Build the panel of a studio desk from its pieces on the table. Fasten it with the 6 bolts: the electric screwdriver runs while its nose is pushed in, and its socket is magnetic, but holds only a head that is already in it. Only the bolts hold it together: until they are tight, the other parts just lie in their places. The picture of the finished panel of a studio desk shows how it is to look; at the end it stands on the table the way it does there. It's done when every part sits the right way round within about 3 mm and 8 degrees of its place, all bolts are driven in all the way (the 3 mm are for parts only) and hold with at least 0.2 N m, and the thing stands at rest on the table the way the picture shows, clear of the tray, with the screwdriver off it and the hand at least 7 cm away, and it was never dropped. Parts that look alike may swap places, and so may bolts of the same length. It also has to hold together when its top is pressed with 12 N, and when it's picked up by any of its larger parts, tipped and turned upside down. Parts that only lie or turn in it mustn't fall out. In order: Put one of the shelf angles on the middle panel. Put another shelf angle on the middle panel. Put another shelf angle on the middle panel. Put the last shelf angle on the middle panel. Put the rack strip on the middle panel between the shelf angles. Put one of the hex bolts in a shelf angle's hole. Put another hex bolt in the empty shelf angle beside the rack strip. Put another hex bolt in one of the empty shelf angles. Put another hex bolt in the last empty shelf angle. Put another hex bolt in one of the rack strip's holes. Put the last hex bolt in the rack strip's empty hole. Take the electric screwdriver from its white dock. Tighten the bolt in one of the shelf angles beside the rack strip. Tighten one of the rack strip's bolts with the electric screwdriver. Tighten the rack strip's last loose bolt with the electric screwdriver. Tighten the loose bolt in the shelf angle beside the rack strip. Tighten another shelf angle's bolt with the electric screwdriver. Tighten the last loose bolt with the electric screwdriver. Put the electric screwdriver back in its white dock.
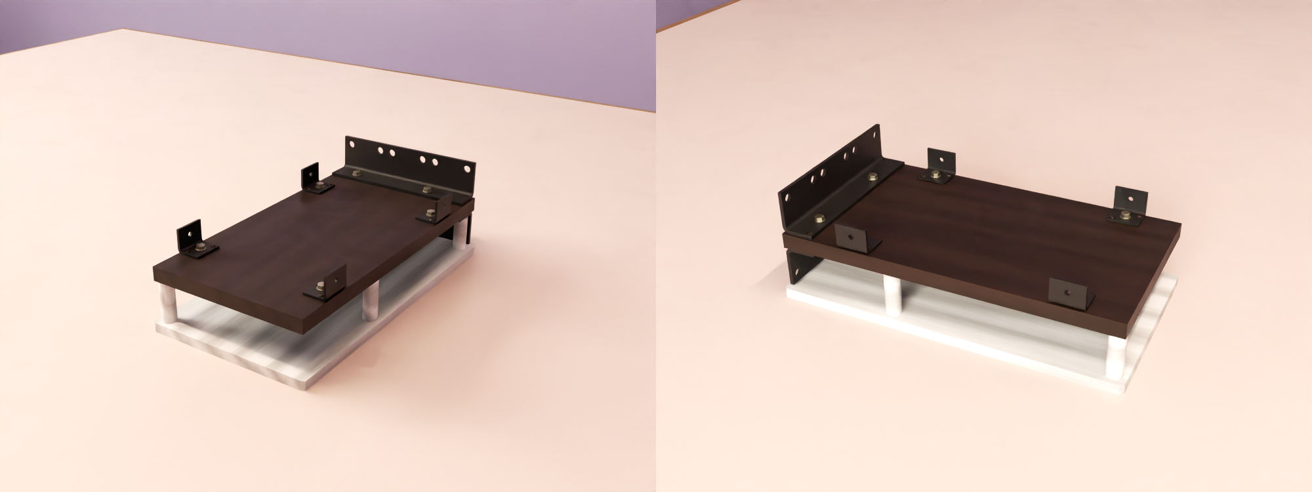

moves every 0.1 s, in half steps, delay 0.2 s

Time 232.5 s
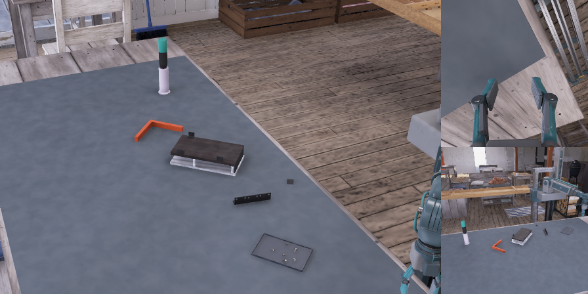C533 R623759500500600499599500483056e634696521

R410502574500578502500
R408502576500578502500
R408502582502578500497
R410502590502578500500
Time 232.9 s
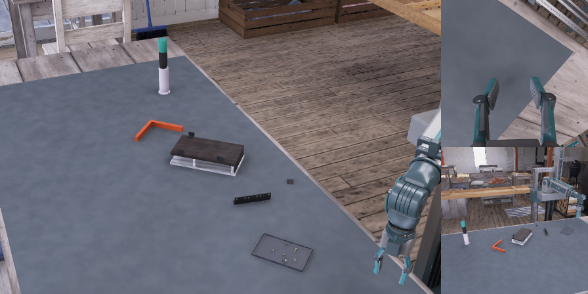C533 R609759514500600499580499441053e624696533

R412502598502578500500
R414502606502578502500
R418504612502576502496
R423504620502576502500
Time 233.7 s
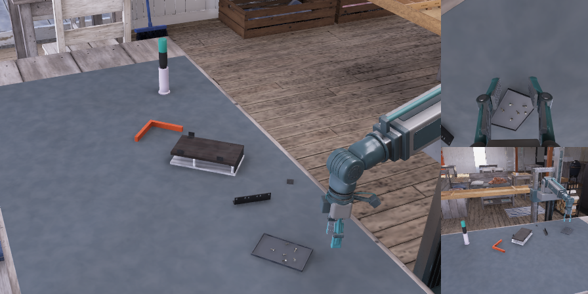C533 R580760549500600499500499400046e601697561

R457504635500578500500
R465504633502578500500
R473502631502578500497
R479504629502578500500
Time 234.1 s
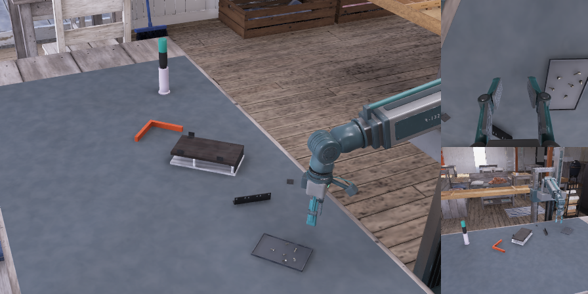C533 R571761572500600498454498411043e594697579

R487502626502578500500
R495502622502576500500
R497500616502576500497
R491500614502578500500
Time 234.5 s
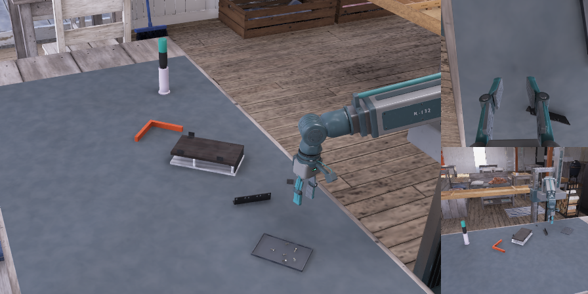C533 R566761594500600498419499442040e590698597

R480500606502574500500
R470500599502568500500
R468500579502554500500
R473500557502538500500
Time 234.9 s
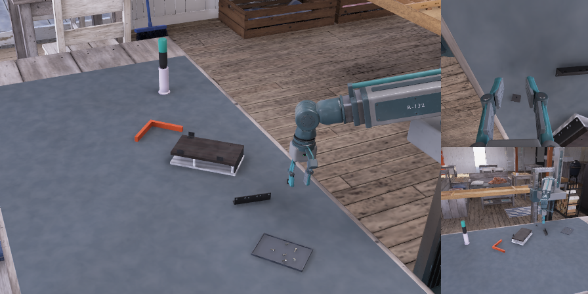C533 R565761614499600498401499484037e589698613

R483500534502522500503
R490500516502512500500
R496500506502504500500
hold
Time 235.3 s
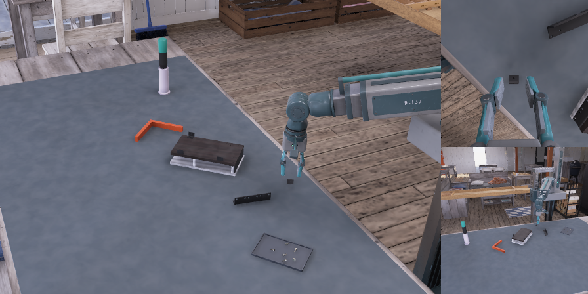C533 R560761626499600499401499511037e584698621

R500500500500500500496
hold
R500500500500500500500
hold
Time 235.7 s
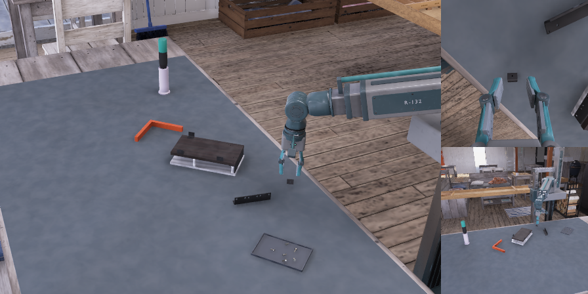C533 R560761626499600499401499513038e584698622

hold
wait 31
R500502500500500500503
R500506500500500500503
R502512498500500500495
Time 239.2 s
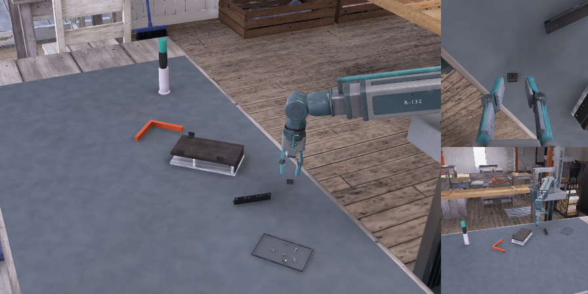C533 R560761626499600499401499513035e584698622

R504524498
R504534496500502500492
R504542496
R504542496
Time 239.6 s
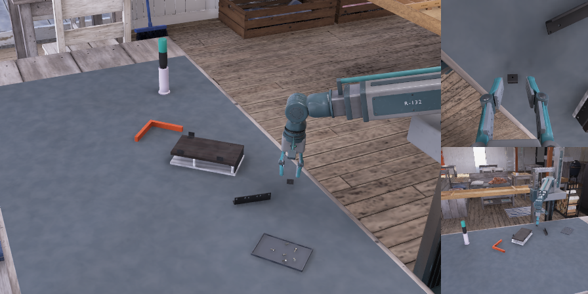C533 R560763626499600499401499513034e584700622

R504536498
R502526498
R500516500
R500510500
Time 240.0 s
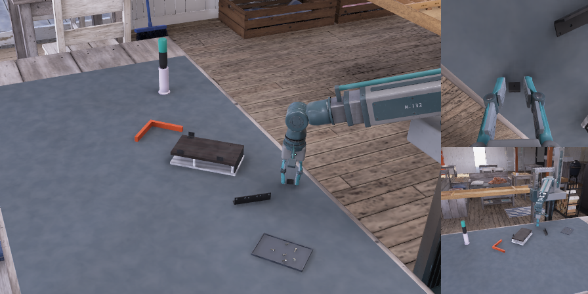C533 R561770626499600499401499514030e584705621

hold
R500504500500500500489
hold
hold
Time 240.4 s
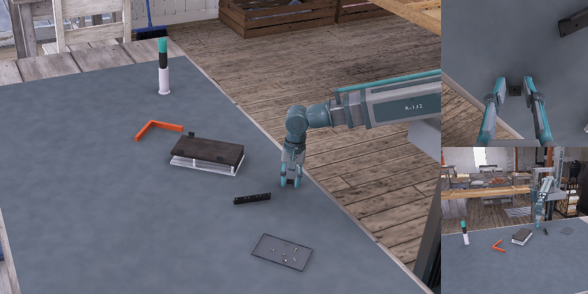C533 R561772626499600499401499514030e584707621

hold
hold
R498504500500500502497
hold
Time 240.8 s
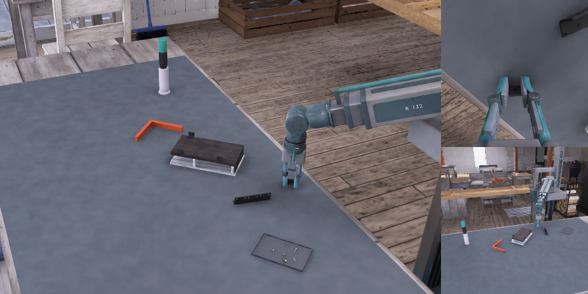C533 R561772626500600499401500514021e584707621

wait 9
R498502500
R498498500
R498492500496500500500
R500486500492500502500
R500480502480500502500
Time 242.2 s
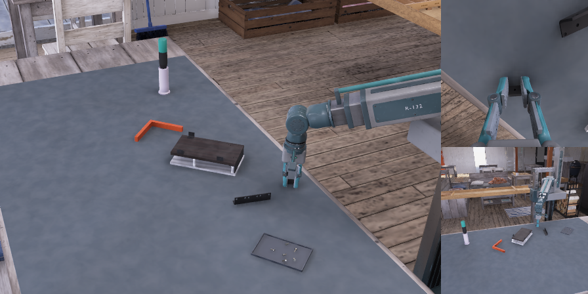C533 R561772626499600500401499514021e584707621

R502478504466500505500
R500480504450500505500
R498484504438500507500
R496486506430498510500
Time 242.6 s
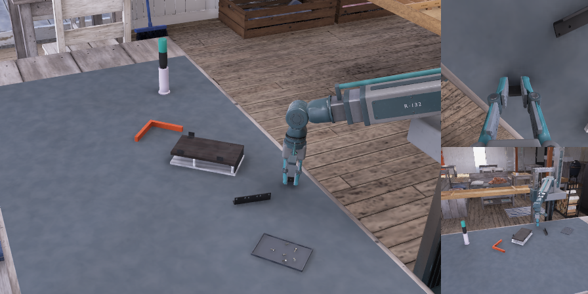C533 R561769626498599490401499514021e585705626

R494486506426498512500
R494488506426500512500
R496488504426500510500
R496492504430500510500
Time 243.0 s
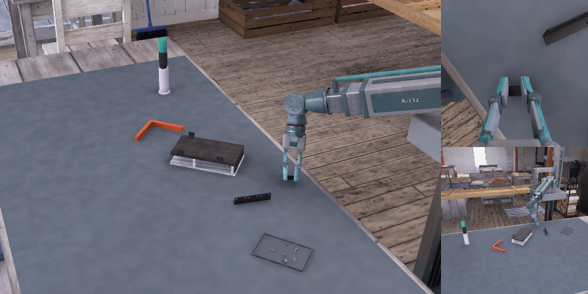C533 R561766627493588453401500513021e586708644

R496496504438498507500
R498504506450500507500
R500510506464500505500
R500514506478500502500
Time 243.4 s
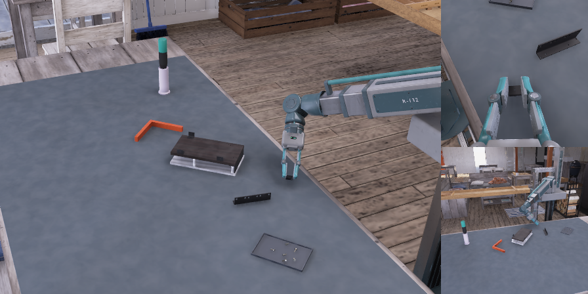C533 R560765628489561421401499513021e586720660

R500514508
R500512510
R502508510
R502504512
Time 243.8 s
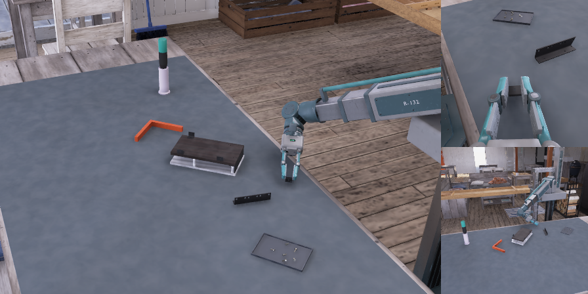C533 R560767629488547412401499513021e585729666

R502504514
R502504516
R502504516
R502506514
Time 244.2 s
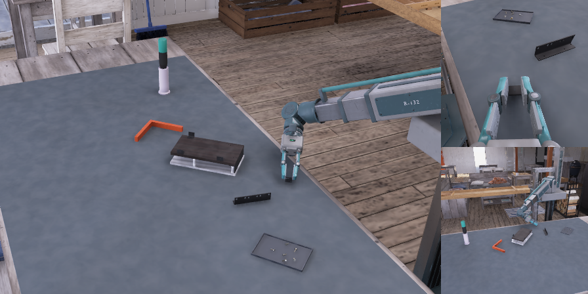C533 R560767631488546412401499513021e585730668

R502506514504500498500
R502506512512500498500
R502506512522500498500
R502504508538500495500
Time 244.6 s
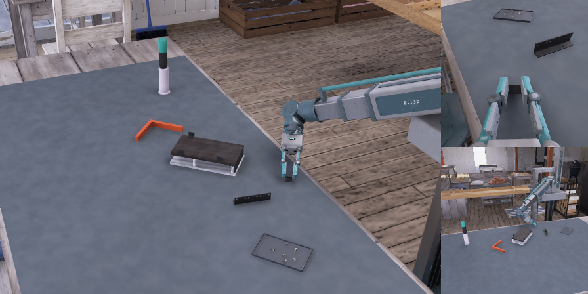C533 R560768633488546412401499513021e585730670

R502500504552500493500
R500500500564500493500
R500498496570500492500
R498500494574500492500
